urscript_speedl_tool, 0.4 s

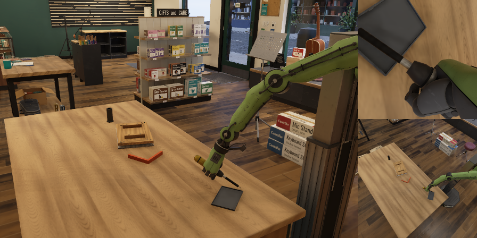R 147 708 1223, -17 82 55, -49 42 -77, 0, tips 35 65 102, 20 39 66, 5 38 66, -10 36 60. Base. Camera 750, 0 34 94, 100 -1 0

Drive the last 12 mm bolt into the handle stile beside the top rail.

speedl(in_tool([0.011, 0.024, -0.020, -0.07, 0.03, -0.18]), a=5)
rq_move(255)
set_thumb([0.000, 0.000, 0.000])
set_index([0.000, 0.000, 0.000])
set_middle([0.000, 0.000, 0.000])
set_ring([0.000, 0.000, 0.000])
set_base([0.000, 0.000, 0.000])
